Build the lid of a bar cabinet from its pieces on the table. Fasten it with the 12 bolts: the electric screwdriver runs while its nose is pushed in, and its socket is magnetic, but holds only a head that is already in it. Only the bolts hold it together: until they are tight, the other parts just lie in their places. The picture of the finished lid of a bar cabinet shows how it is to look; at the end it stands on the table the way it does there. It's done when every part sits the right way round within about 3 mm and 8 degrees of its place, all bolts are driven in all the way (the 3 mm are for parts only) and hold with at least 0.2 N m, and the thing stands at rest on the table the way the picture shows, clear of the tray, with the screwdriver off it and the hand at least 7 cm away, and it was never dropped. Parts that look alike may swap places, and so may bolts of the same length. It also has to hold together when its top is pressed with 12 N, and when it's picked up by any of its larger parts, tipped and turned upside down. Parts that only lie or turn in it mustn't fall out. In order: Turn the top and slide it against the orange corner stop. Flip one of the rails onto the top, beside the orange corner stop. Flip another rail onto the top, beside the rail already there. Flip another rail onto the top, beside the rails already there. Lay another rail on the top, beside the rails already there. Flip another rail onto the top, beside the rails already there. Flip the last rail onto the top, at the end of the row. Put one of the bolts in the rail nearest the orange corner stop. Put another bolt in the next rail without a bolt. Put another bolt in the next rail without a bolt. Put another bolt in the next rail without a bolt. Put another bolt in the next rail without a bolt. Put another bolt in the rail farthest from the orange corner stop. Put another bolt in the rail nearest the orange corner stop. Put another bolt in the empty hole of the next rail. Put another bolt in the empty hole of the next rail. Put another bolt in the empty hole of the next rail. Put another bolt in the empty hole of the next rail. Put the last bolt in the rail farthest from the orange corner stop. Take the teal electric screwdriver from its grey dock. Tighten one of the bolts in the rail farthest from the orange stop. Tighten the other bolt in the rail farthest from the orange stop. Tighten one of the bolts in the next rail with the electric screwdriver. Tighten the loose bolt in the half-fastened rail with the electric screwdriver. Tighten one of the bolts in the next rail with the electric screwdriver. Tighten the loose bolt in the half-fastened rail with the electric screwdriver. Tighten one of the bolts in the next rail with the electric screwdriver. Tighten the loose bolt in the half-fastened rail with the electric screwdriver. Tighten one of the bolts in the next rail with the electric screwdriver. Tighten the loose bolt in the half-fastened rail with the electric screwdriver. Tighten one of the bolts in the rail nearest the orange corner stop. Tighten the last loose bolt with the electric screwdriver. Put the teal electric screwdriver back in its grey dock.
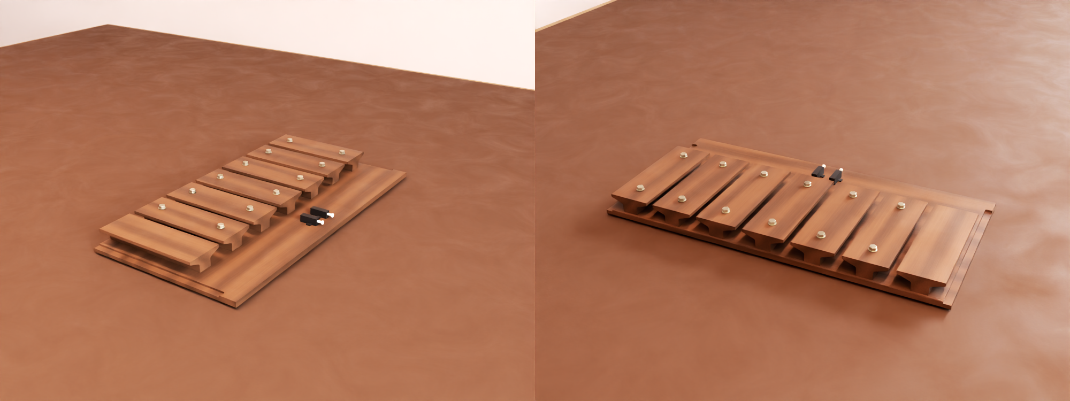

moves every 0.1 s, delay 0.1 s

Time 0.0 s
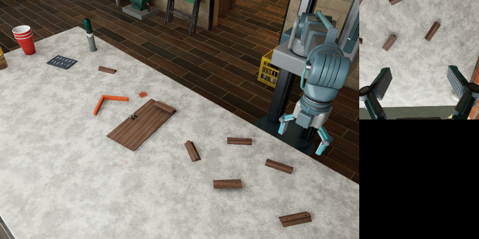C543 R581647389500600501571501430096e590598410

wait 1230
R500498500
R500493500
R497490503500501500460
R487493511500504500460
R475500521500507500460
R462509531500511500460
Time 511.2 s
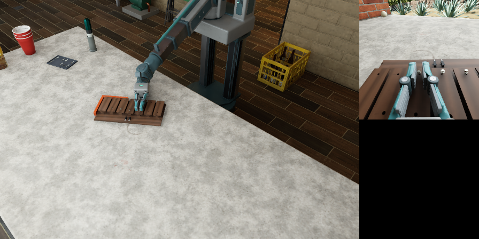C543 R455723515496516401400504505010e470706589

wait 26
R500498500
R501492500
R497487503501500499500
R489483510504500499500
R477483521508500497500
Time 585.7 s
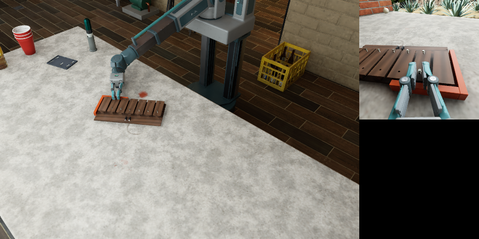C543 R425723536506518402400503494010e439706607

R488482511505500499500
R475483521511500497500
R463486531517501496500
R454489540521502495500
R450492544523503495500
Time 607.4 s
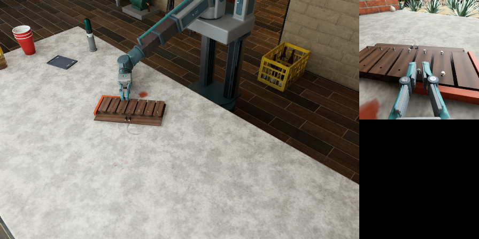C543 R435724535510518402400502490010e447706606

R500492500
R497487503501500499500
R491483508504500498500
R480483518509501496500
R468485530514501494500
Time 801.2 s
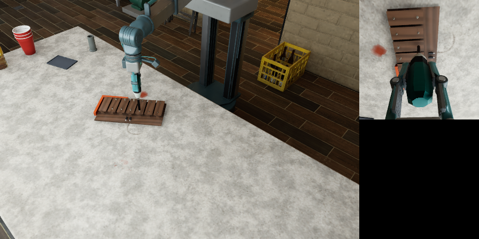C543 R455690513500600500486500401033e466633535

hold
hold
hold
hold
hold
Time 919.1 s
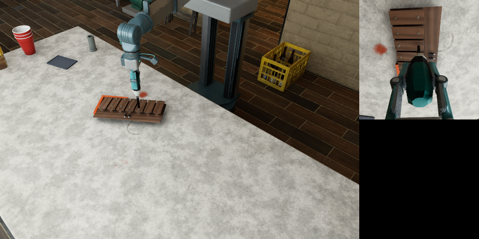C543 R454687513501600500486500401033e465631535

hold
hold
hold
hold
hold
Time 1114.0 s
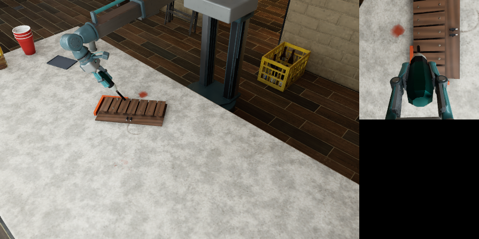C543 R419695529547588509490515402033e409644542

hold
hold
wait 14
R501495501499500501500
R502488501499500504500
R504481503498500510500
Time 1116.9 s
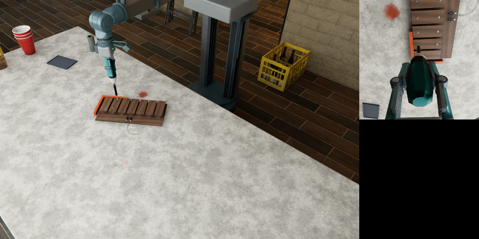C543 R425685533502600499486499401033e439629554

hold
hold
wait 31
R502501501500500501500
R503503501
R504504501
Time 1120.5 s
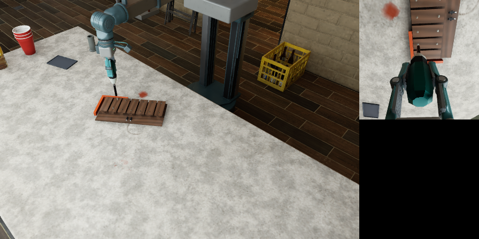C543 R426686534501600499486499401033e440630554

R502505501
R501505500
R500505500
R500504500
hold
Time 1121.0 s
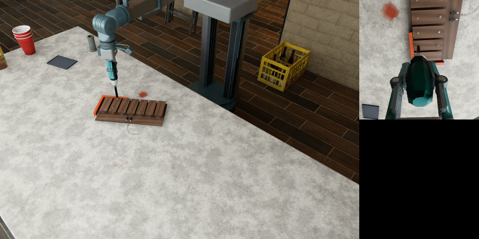C543 R426689534500600499486499401033e441632554

R500501500
R500501500
R500501500
R500501501
hold
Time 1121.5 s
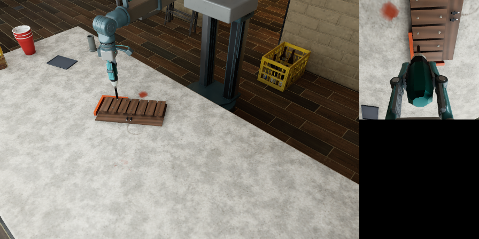C543 R426690534500600499486499401033e441633554

R501501501
R501501500
hold
R500500500
hold
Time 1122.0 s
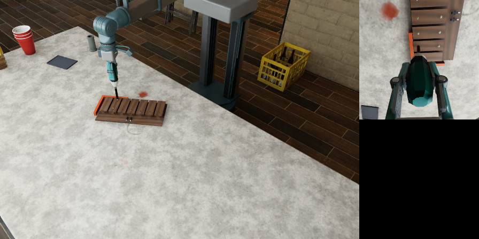C543 R426690534500600499486499401033e441634554

R500499500
hold
hold
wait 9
R499499500
hold
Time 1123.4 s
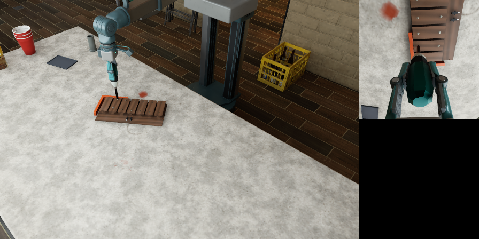C543 R427690534500600499486499401033e441634554

R498500499500500499500
hold
R499501500
R500502500
R500503500
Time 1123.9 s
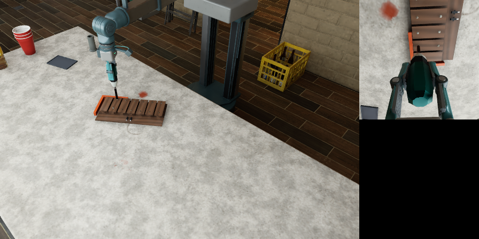C543 R426690534501600499486499401033e440634554

R500504500
R500504500
R500505500
hold
R500505500
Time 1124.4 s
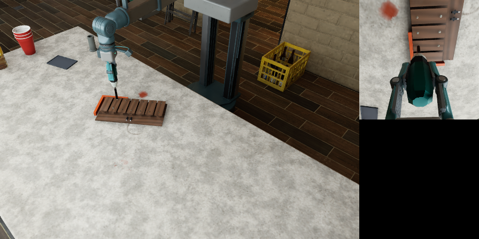C543 R426691534501600499486499401033e440634554

hold
R500505500
hold
R500505500
hold
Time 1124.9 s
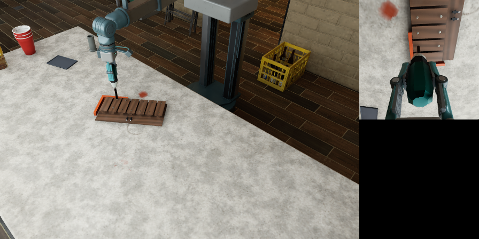C543 R426691534501600499486499401033e440635554

R500505500
R500506500
hold
R500506500
hold
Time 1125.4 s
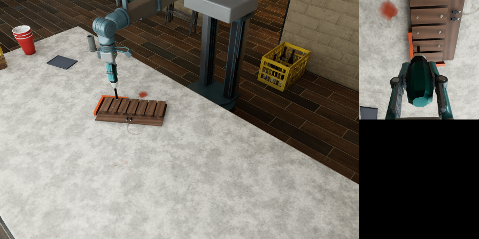C543 R426692534501600499486499401033e440635554

R500506500
R500507500
hold
hold
R500507499
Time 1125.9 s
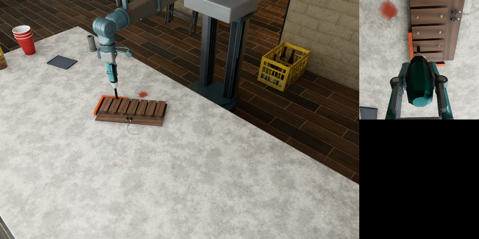C543 R426692534500600498486498401033e440635554

R500508499
hold
R500508500
hold
R500509500
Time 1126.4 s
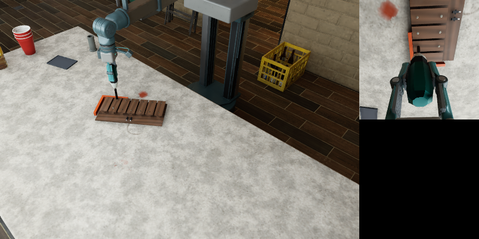C543 R426692534500600499486499401033e440635554

hold
hold
R499509500
R499510500
hold
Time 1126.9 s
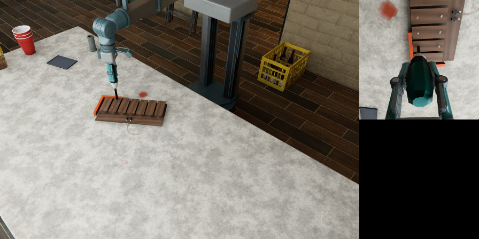C543 R426692534500600498486498401033e440636554

R500510500
R500511500
hold
R500512500
hold
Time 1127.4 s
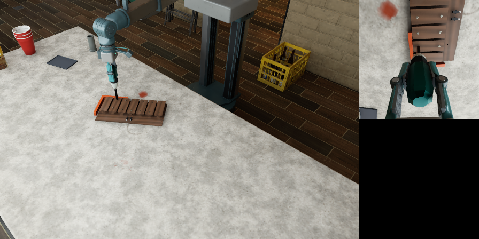C543 R426692534500600498486498401033e440636554

hold
hold
hold
hold
hold
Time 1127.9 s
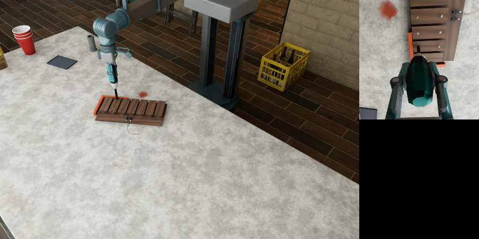C543 R426693534500600498486498401033e440636554

R499511499
hold
hold
hold
hold
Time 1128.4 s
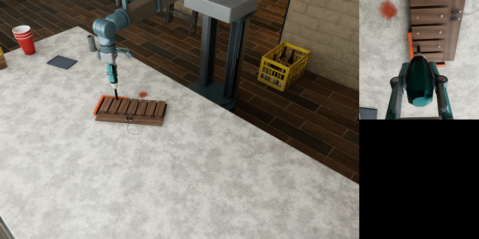C543 R426693534501600498486498401033e440636554

hold
hold
hold
hold
hold
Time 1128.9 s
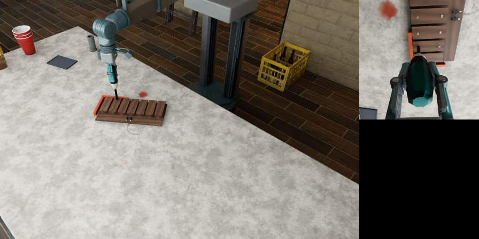C543 R426693534501600498486498401033e440636554

hold
hold
hold
hold
hold
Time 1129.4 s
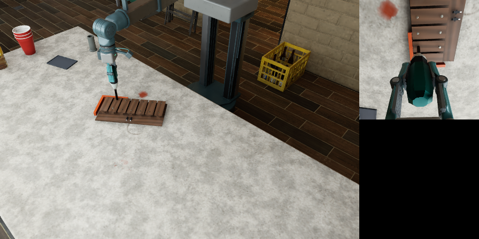C543 R426693534501600498486499401033e440636554

hold
hold
hold
hold
hold
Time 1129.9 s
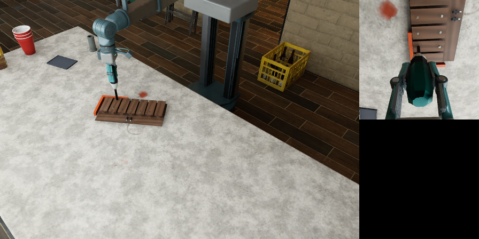C543 R426693534501600498486499401033e440636554

hold
hold
hold
hold
hold
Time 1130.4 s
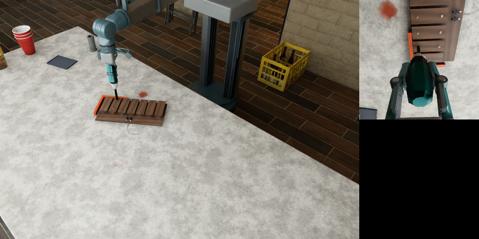C543 R426693534501600498486499401033e440636554

hold
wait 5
R500505500
R500499500
R499496495505500499500
R498497487510500499500
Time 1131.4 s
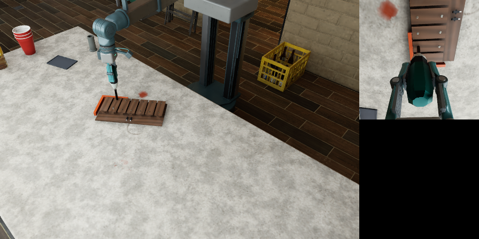C543 R426693534501600499486499401033e440636554

R497501479516500498500
R496502475520500497500
R496504473521500497500
R495506473521500497500
R496508474520500498500
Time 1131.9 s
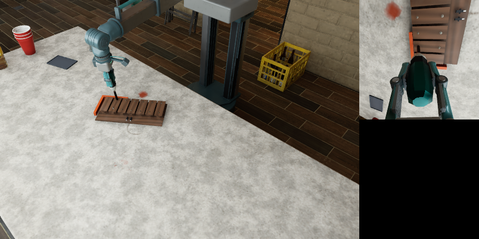C543 R424693525505597524487524404033e436637534

R496510475520500498500
R497508480515500498500
R498505488509500499500
R499500495
R500496499
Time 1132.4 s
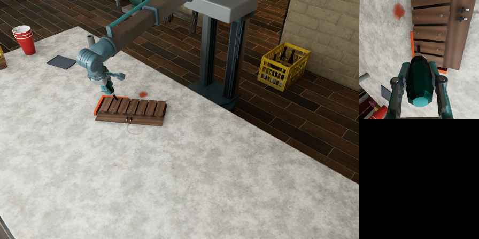C543 R423696516508588547488548413033e432644511

R500495500
hold
hold
hold
hold
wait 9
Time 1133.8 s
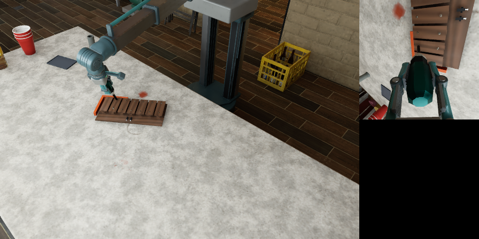C543 R423695516508588546488547413033e432643511

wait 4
R500498500
R500491500497500501500
R500483500493500501500
R500476501487500502500
R501475501482500502500
R501479501479500503500
R502484501478500503500
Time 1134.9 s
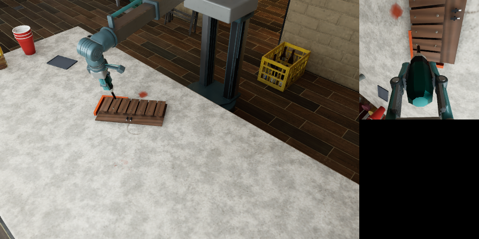C543 R423689516506593535487536407033e433635517

R501489501478500504500
R501493502479500503500
R500498502483500503500
R500502502488500502500
R500503501493500501500
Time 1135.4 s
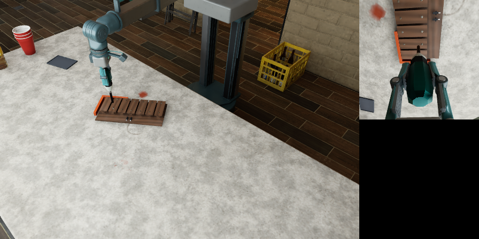C543 R423685517501600505486505401033e437629534

hold
hold
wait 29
R501500499
R502502499501500500500
R502504498
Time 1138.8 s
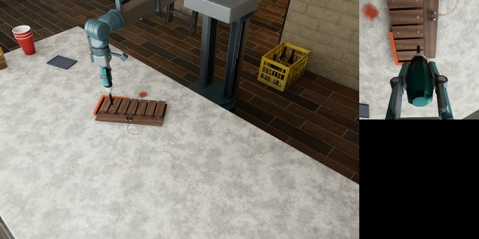C543 R423686517501600499486499401033e437630538

R501505499
R501505499
R500504500
R500504500
R500503500
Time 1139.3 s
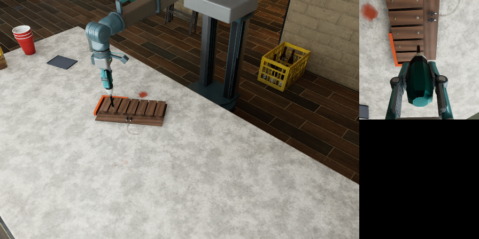C543 R424688516501600500486500401033e438632537

R500502500
R500501500
hold
R500500500
R500500500
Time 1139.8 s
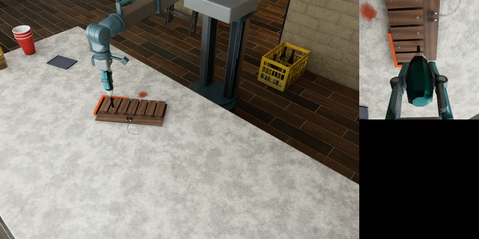C543 R424690516501600500486500401033e438633537

R500501500
hold
R500499500
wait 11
R499500501499500499500
R499500501498500499500
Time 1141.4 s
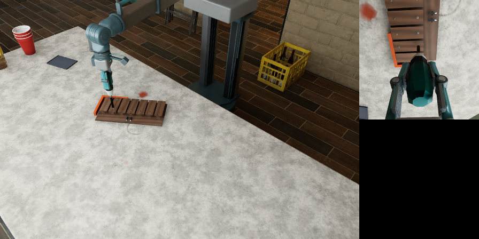C543 R424690516501600500486500401033e438633537

R499501501
R499502501
R499503501
R499505501
R499505500
